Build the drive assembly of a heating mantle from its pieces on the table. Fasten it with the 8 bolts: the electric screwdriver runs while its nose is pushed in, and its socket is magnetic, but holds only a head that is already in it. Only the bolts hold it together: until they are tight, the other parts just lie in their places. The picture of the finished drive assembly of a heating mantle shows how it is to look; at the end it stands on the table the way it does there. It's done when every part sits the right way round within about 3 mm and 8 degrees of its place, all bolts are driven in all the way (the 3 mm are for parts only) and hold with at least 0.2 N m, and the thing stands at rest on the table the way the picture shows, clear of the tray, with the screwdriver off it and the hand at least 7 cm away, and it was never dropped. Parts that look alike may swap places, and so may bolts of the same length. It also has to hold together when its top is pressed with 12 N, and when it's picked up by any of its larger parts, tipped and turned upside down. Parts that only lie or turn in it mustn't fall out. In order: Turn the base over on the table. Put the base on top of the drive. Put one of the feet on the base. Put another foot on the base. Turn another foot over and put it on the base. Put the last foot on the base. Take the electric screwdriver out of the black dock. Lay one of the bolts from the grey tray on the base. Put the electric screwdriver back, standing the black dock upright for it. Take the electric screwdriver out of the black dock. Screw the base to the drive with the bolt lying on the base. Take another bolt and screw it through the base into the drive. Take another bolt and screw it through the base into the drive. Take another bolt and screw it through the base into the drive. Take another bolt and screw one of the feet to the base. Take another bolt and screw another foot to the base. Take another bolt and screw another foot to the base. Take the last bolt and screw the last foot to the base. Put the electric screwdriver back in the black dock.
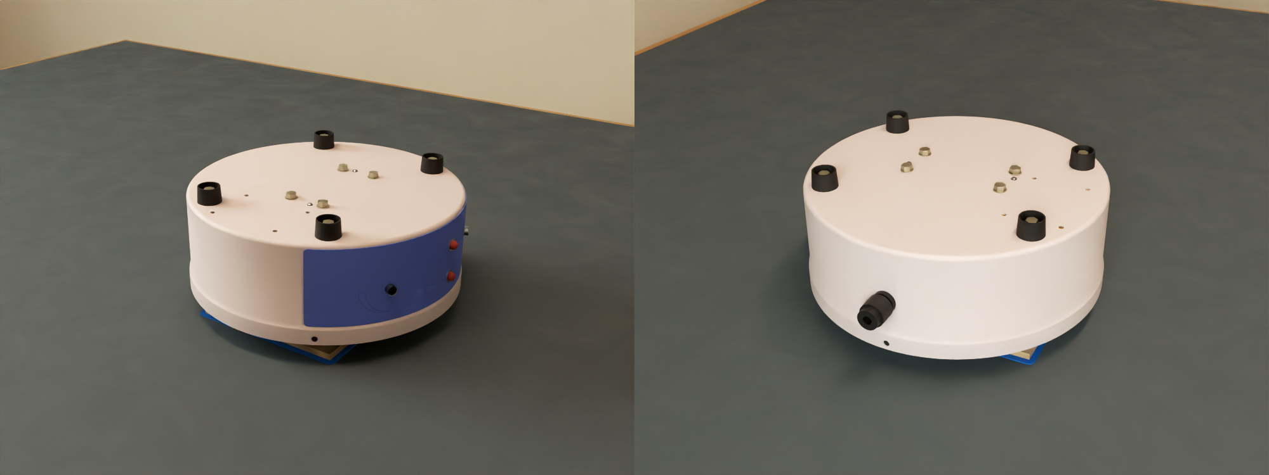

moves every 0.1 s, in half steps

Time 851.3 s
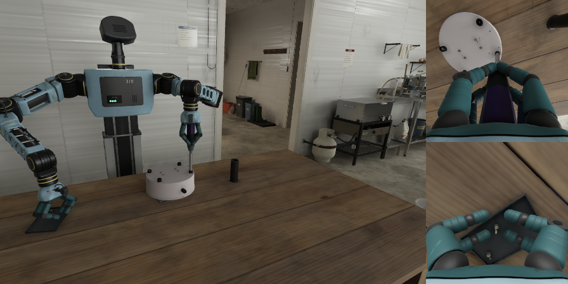C517 R366631448519598493456502410018t519483609i519517609m481517609r481483609e302545493 L481575505499600498599501512000t520506628i519493629m481493629r481510630e503538576

R497518506t500505500i500495500m500495500r500505500
R497518506498504500500t500502499i500497498m500497498r500503498
R499512504498502500500t500503498i500494497m500494497r500506497 L500506502
R500506502t500505497i500492495m500492495r500508495
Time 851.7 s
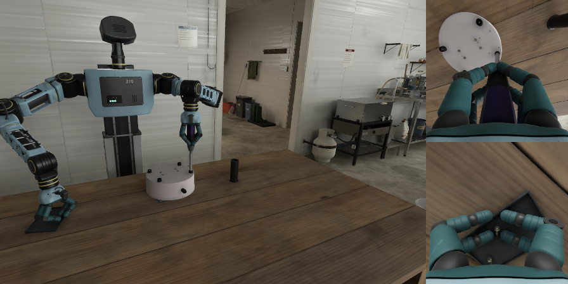C517 R365634448519598492454501411008t519487608i519511608m481512607r481488607e303546494 L481575505499600498599501512000t520506628i519493629m481493629r481510630e503538577

Rt500504498m500494497r500506497
Rt500500502i500500502m500500502r500500502
Rt500503503i500498504m500498504r500502504
Rt500503502 L501506504
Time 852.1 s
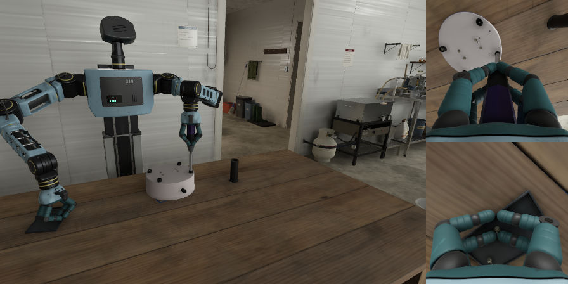C517 R365634448519598492454501411001t519491609i519508608m481508608r481492608e303546494 L481575505499600498599501512000t520506628i519493629m481493629r481510630e503538576

Rt500504500i500497501m500497502r500503502
Rt500500499i500500499m500501501r500499501 L500506502
R500500500t500501499i500498498m500499499r500501499
Rt500502498i500497497m500498498r500502498
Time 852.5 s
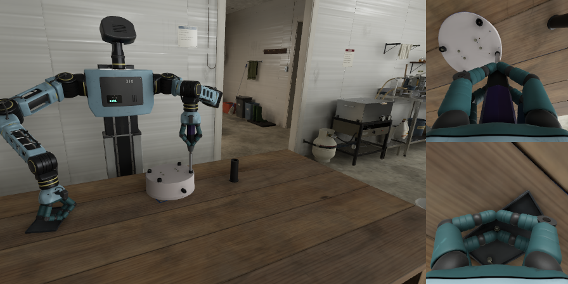C517 R365634448519598492454501411000t519492609i519506608m481507608r481493608e303546494 L481576505499600498599501512000t520506628i519493629m481493629r481510630e503538577

Rm500497498r500503498 L500506502
hold
Rt500502499
Ri500497498
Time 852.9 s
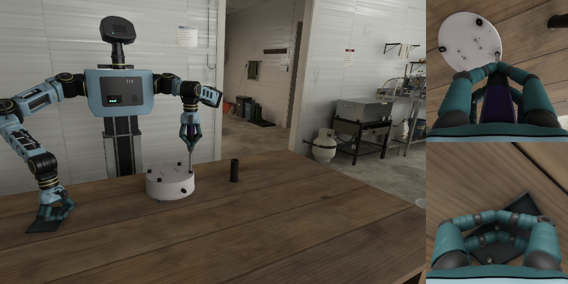C517 R365634448519598492454501411000t519493608i519506608m481506607r481494607e303546494 L480576505499600498599501512000t520506628i519493629m481493629r481510630e503538577

Ri500496498m500497499r500503499 L502506502
Rt500503498m500497498r500503498e500516508
Ri500495497m500496498r500504498
Rm500495497r500505497
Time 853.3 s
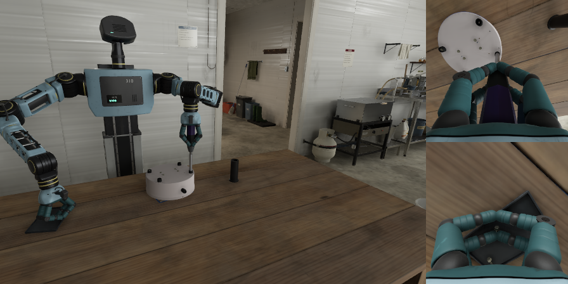C517 R365634448519598492454501411000t519493608i519505608m481505607r481494607e303548495 L481576506499600498599501512000t520506628i519493629m481493629r481510630e503538577

Rt500504498i500494496 L500506502
Rt500504498m500494496r500506496
Rt500504497i500493495m500494495r500507495
Rt500505497m500493495 L500506502
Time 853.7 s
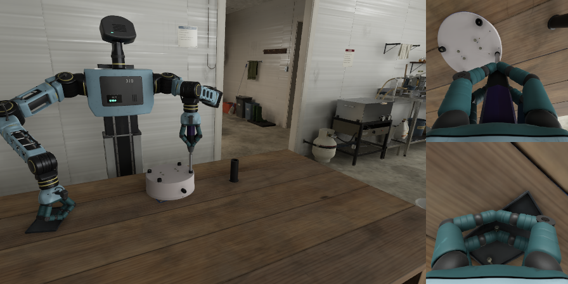C517 R365634448519598492454501411000t519494608i519505608m481505608r481494608e303548495 L481576506499600498599501512000t520506628i519493629m481493629r481510630e503538577

Rt500505496i500492494m500493494r500508494
Rm500492494
Rt500505496i500491493m500491493r500509493
Rt500506496 L502506502
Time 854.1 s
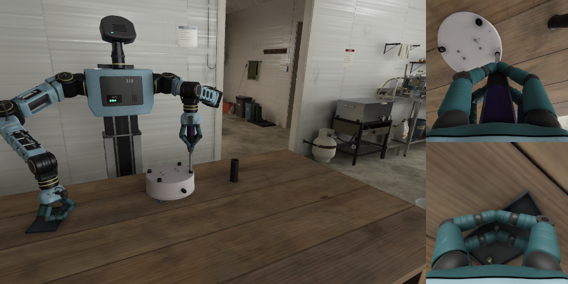C517 R365634448519598492454501411000t519494608i519505608m481505608r481494608e303548495 L481576506499600498599501512000t520506628i519493629m481493629r481510630e503538577

Rt500506495i500490492m500490492r500510492
R500498502
R500490502t500507494i500489491m500489491r500511491 L500506502
R500482502
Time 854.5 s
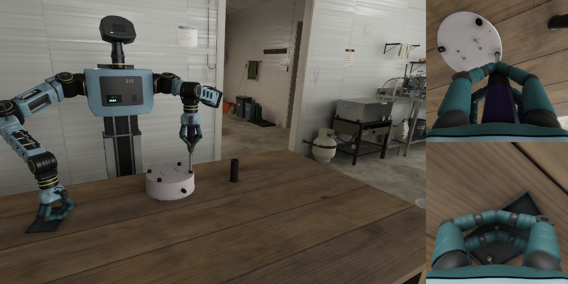C517 R365633448519598492454501411000t519494607i519504607m481505608r481494608e302548495 L481577505499600498599501512000t521505627i519493629m481496628r481509630e503538577

R500476502 Lt498490495i500521489
R500478500t500507495 L502506502
R500486500
hold
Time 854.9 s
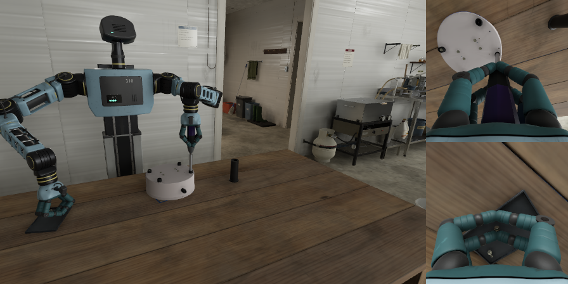C517 R365630448519598491454501411000t519494607i519504607m481505608r481494608e301547495 L481577506499600498599501512000t521505628i519493629m481496628r481509630e503538577

hold
hold
L500508502
hold
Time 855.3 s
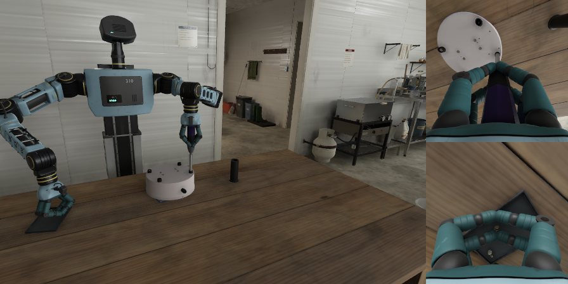C517 R365630448519598492454501411000t519494607i519504607m481505608r481494608e301547495 L481577506499600498599501512000t521505628i519493629m481496628r481509630e503538577

L500506502
hold
L502506502
hold
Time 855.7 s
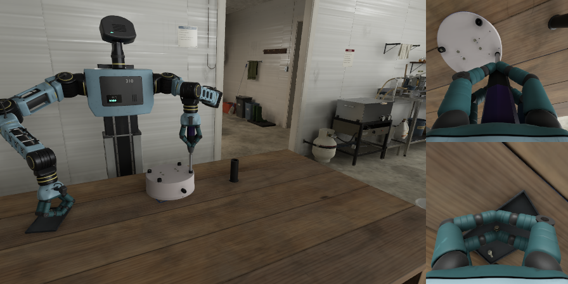C517 R365630448519598492454501411000t519494607i519504607m481505608r481494608e301547495 L480577506499600498599501512000t521505628i519493629m481496628r481509630e503538577

hold
hold
hold
hold
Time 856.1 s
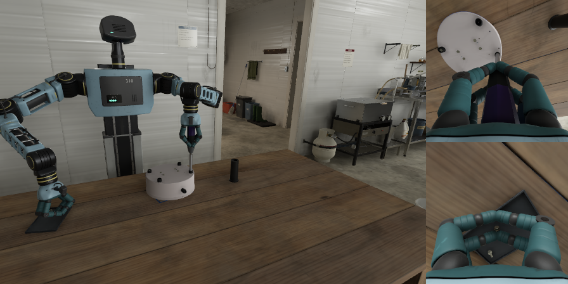C517 R365630448519598492454501411000t519494607i519504607m481505608r481494608e301547495 L481577506499600498599501512000t521505628i519493629m481496628r481509630e503538577

hold
hold
hold
hold
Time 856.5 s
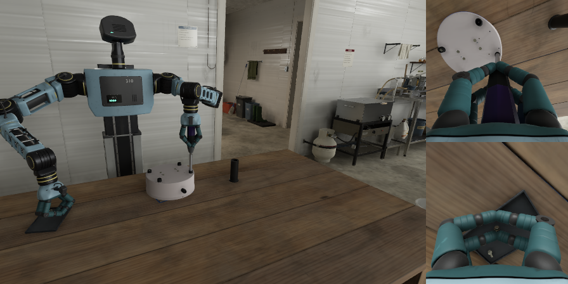C517 R365630448519598492454501411000t519494607i519504607m481505608r481494608e301547495 L481577506499600498599501512000t521505628i519493629m481496628r481509630e503538577

hold
hold
hold
hold
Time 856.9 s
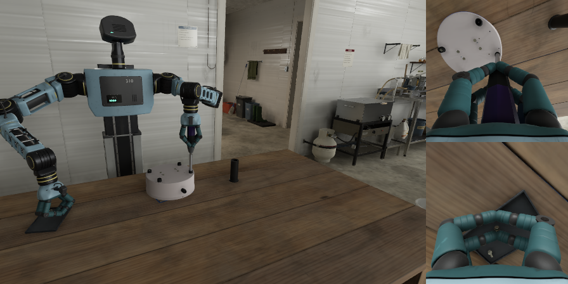C517 R365630448519598492454501411000t519494607i519504607m481505608r481494608e301547495 L481577506499600498599501512000t521505628i519493629m481496628r481509630e503538577

hold
Li500520489
hold
hold
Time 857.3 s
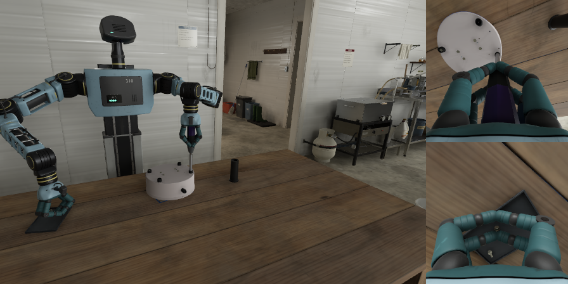C517 R365630448519598492454501411000t519494607i519504607m481505608r481494608e301547495 L481577506499600498599501512000t521505628i519493629m481496628r481509630e503538577

hold
hold
hold
hold
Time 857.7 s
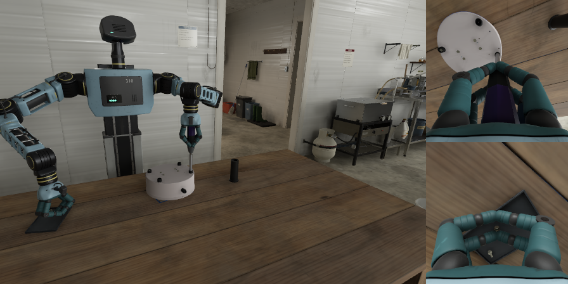C517 R365630448519598492454501411000t519494607i519504607m481505608r481494608e301547495 L481577506499600498599501512000t521505628i519493629m481496628r481509630e503538577

hold
hold
hold
Li500519490r500478488
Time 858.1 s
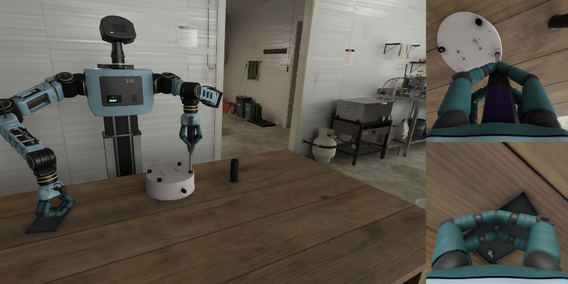C517 R365630448519598492454501411000t519494607i519504607m481505608r481494608e301547495 L481577506499600498599501512000t521505628i519493629m481496628r481509630e503538577

L502508502t499495498i500510496m500509495r500489495
Lt500501500i500499500m500499500r500501500
Lt500502500i500498500m500498500r500502500
Lt500504500i500496500m500496500r500504500
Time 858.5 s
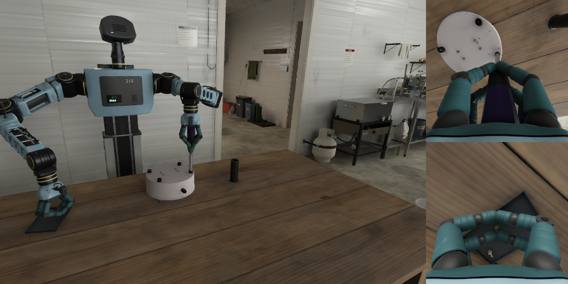C517 R365630448519598492454501411000t519494607i519504607m481505608r481494608e301547495 L481577506499600498599501512000t521506628i519491629m481494629r481511630e503538577

L500508502t499509501i500492501m500490501r500507500
Lt499513503i500489502m500487502r500509501
Lt498515504i500487503m500484503r500509501
Lt498512503i500488503m500484503r500504501
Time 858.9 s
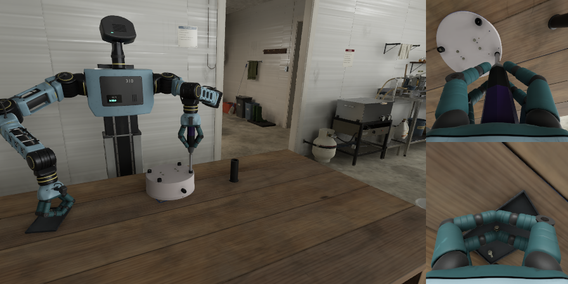C517 R365630448519598492454501411000t519494607i519504607m481505608r481494608e301547495 L481577505499600498599501512022t520519630i519481630m481482630r481519631e503538577

Lt498504502i500497502m500493502r500500501
Lt499498500i500502500m500500501
Lm500504500
Lt500497500
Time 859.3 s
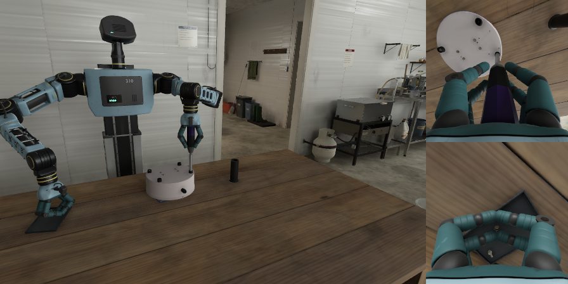C517 R365630448519598492454501411000t519494607i519504607m481505608r481494608e301547495 L480577505499600498599501512023t519520631i519480631m481480631r481519631e503538577

L502502502
L502498502t500499500r500499500
L502494502i500501500m500501500
L500492502
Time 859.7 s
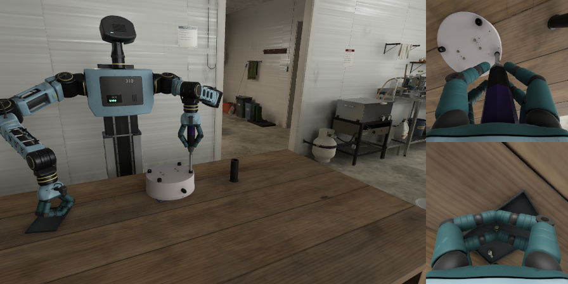C517 R365630448519598492454501411000t519494607i519504607m481505608r481494608e301547495 L481576505499600498599501512021t519519631i519481631m481481631r481518631e503538577

L499492504500492500500
L499494504500480500500
L499496504500470498500
L499498504500468498500
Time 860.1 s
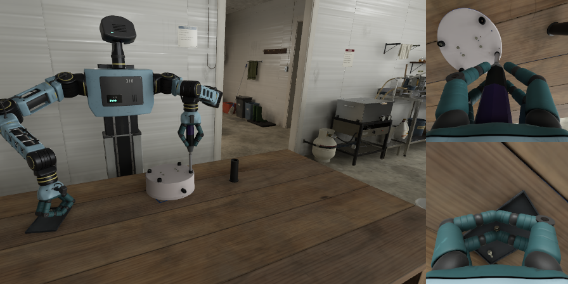C517 R365630448519598492454501411000t519494607i519504607m481505608r481494608e301547495 L481575506500600498597501524020t519518631i519482631m481482631r481518631e503538577

L499500504500476498500
L501502504500486500500
hold
hold
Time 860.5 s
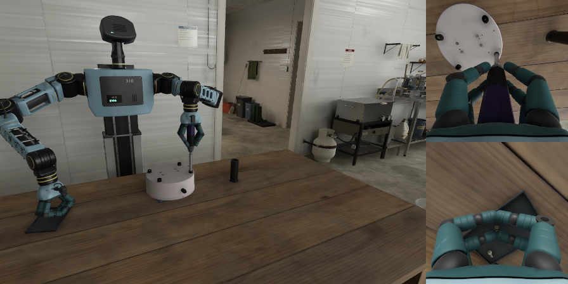C517 R365630448519598492454501411000t519494607i519504607m481505608r481494608e301547495 L481576506500600498595501532020t519518631i519482631m481482631r481518631e503538577

L500500502
hold
hold
hold
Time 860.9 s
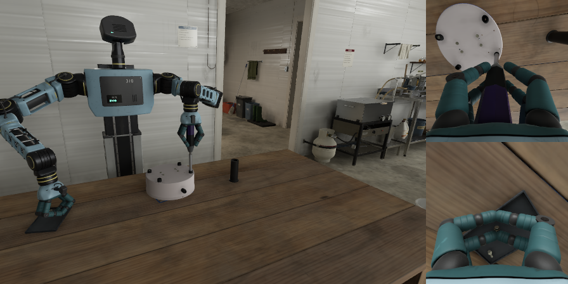C517 R365630448519598492454501411000t519494607i519504607m481505608r481494608e301547495 L481576506500600498595501532020t519518631i519482631m481482631r481518631e503538577

hold
hold
hold
hold
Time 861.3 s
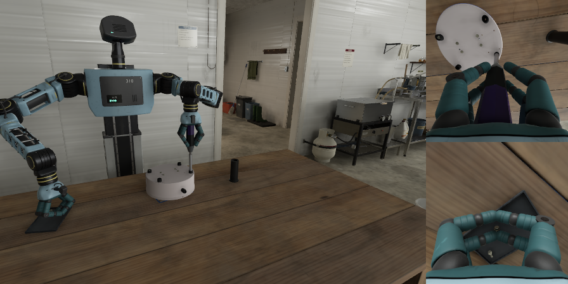C517 R365630448519598492454501411000t519494607i519504607m481505608r481494608e301547495 L481576506500600498595501532020t519518631i519482631m481482631r481518631e503538577

hold
hold
hold
hold
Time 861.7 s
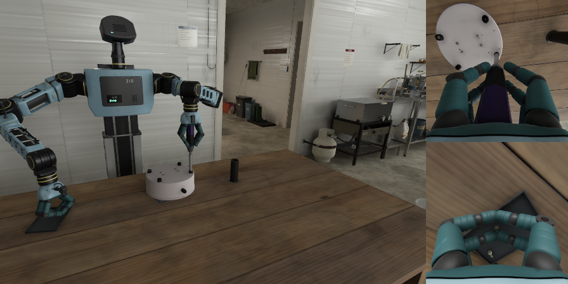C517 R365630448519598492454501411000t519494607i519504607m481505608r481494608e301547495 L481576506500600498595501532020t519518631i519482631m481482631r481518631e503538577

hold
hold
hold
hold
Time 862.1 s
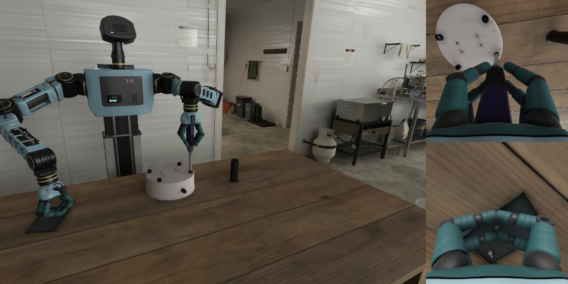C517 R365630448519598492454501411000t519494607i519504607m481505608r481494608e301547495 L481576506500600498595501532020t519518631i519482631m481482631r481518631e503538577

hold
hold
hold
Lt500499500i500501500m500502500r500498500
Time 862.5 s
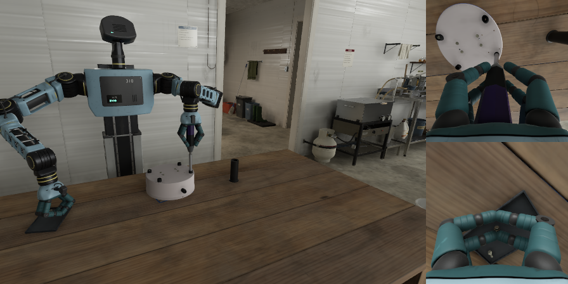C517 R365630448519598492454501411000t519494607i519504607m481505608r481494608e301547495 L481576506500600498595501532020t519518631i519482631m481482631r481518631e503538577

Lt500494498i500509497m500510497r500490497
Lt500487495i500519493m500519492r500480492
Lt500483493i500526488m500526487r500474487
Lt500488496i500520491m500519491r500479490
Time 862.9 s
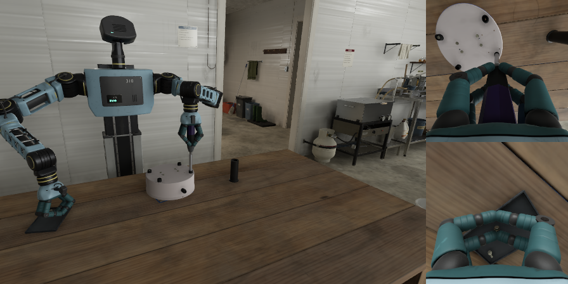C517 R365630448519598492454501411000t519494607i519504607m481505608r481494608e301547495 L481576506500600498595501532005t519510628i519489629m481491628r481510629e503538577

Lt500488495i500522489m500520490r500478489
Lt499488495
Lm500520489r500478488
Lt499488494i500522488m500520489
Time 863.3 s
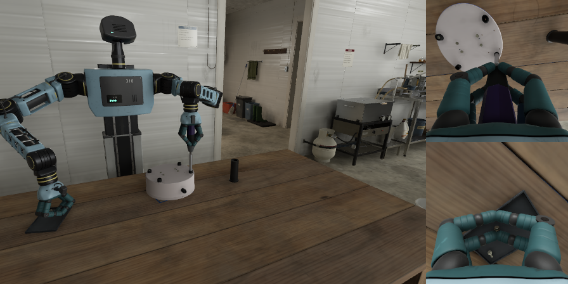C517 R365630448519598492454501411000t519494607i519504607m481505608r481494608e301547495 L481576506500600498595501532003t519509628i519490629m481492628r481509629e503538577

hold
hold
hold
hold
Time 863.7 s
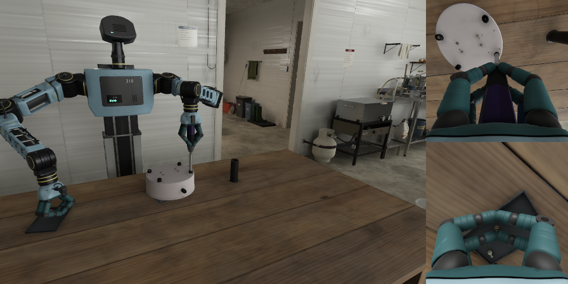C517 R365630448519598492454501411000t519494607i519504607m481505608r481494608e301547495 L481576506500600498595501532003t519509628i519490629m481492628r481509629e503538577

hold
hold
hold
hold
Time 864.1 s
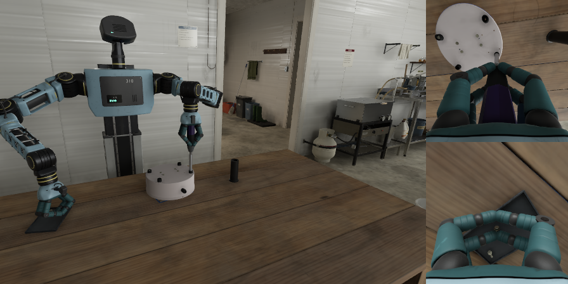C517 R365630448519598492454501411000t519494607i519504607m481505608r481494608e301547495 L481576506500600498595501532003t519509628i519490629m481492628r481509629e503538577

hold
hold
hold
hold
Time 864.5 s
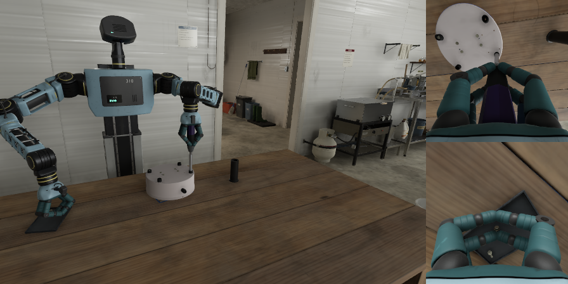C517 R365630448519598492454501411000t519494607i519504607m481505608r481494608e301547495 L481576506500600498595501532003t519509628i519490629m481492628r481509629e503538577

hold
hold
hold
hold
